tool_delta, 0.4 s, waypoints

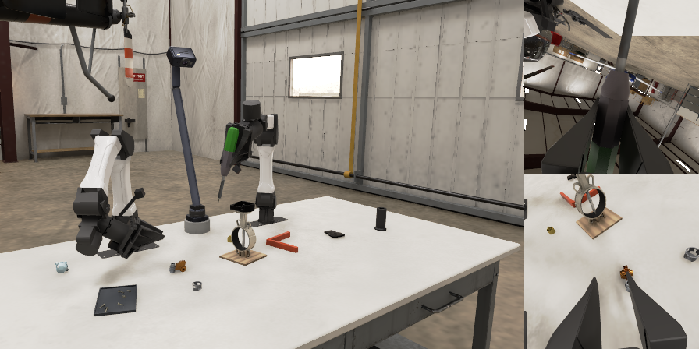R -295 393 1220, 80 51 31, 34 4 -94, 36. L -102 185 1283, -40 28 -87, 91 21 -35, 30. Camera 511, 0 17 99, 100 -2 0

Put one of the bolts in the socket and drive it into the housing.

R516511508506496468505 L508524421490498515490
